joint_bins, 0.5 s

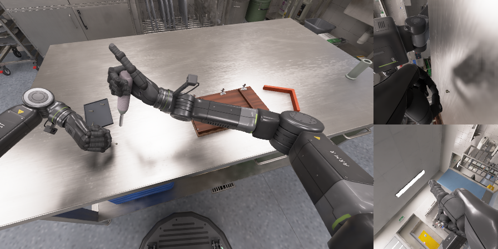R joints 75 17 -83 90 43 33 116, 441 168 266, -56 74 38, 83 46 31, 0, tips 66 95 80, 22 35 68, 5 30 61, -11 28 57, -27 37 70. L joints 58 58 -53 86 -48 94 18, 433 226 28, 21 -79 -57, 96 26 0, 0, tips 17 -40 106, 20 -50 107, 7 -44 67, -10 -42 60, -22 -41 55. Torso joints 178. Base. Camera 158 -3 489, 58 -5 -82, -6 -100 1

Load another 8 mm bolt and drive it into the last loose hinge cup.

128 131 126 121 123 141 129 0 128 128 128 128 128 128 128 128 128 128 128 128 128 128 128 128 128 128 128 128 128 128 0 128 128 128 128 128 128 128 128 128 128 128 128 128 128 128 128 128 128 128
